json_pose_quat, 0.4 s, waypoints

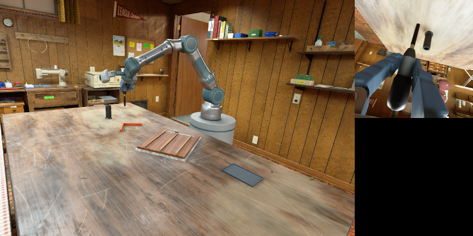R 583 -328 997, -11 -75 -65, 99 -13 -1, 30. Base. Camera 1184 916 1213, -64 -72 -28, -76 65 7
{"arm": {"position": [0.583, -0.328, 0.997], "rotation": [0.272, 0.682, 0.599, -0.319], "gripper": 0.030}, "base": [0.000, 0.000, 0.000]}

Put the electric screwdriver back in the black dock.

{"arm": {"position": [0.598, -0.361, 0.997], "rotation": [0.276, 0.680, 0.599, -0.319], "gripper": 0.021}}
